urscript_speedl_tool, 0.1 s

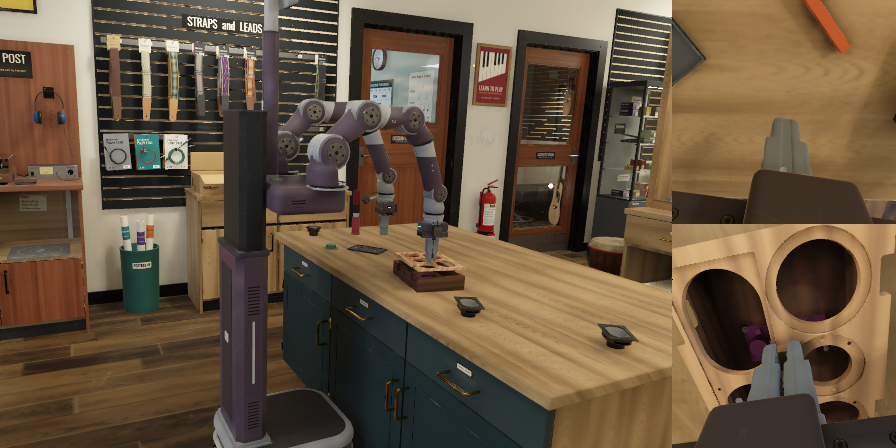R 344 459 1809, 0 100 -1, -97 0 -24, 7. L 202 432 2081, 0 100 0, 27 0 -96, 0. Base. Camera 554, 1 19 98, 100 -3 0

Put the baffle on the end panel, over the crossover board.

speedl(in_tool([0.000, -0.001, 0.031, 0.00, 0.00, 0.00]), a=5) # right
rq_move(254) # right
speedl(in_tool([0.000, 0.000, 0.000, 0.00, 0.00, 0.00]), a=5) # left
rq_move(255) # left
set_base([0.000, 0.000, 0.00])
